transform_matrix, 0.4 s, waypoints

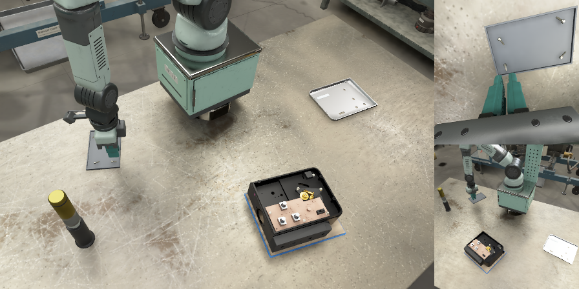R 83 -372 60, 0 0 -100, -89 46 0, 10. Camera 662 -489 829, -46 40 -80, 57 82 8
matrix: -0.455 -0.890 0.000 0.083 -0.890 0.455 -0.004 -0.372 0.004 -0.002 -1.000 0.060; gripper: 0.010

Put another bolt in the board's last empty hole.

matrix: -0.442 -0.897 0.000 0.073 -0.897 0.442 -0.005 -0.392 0.004 -0.002 -1.000 0.038
